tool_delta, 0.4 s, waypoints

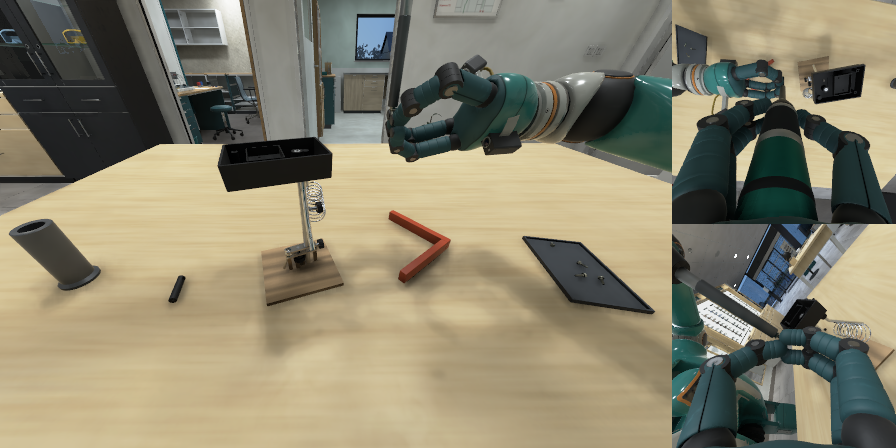R 58 50 263, -99 4 -10, -3 77 64, 0, tips 0 -5 128, 12 4 130, -12 4 130. L 59 -82 270, 0 100 -1, -99 -1 -10, 23, tips 0 20 144, 12 -21 146, -12 -20 146. Base. Head 0 35. Camera 274, 0 58 82, 100 0 0

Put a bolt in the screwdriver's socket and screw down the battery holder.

R500500500t500501499i500499499m500499499 L501499500500500500485t500476489i500523490m500518493 B500500500
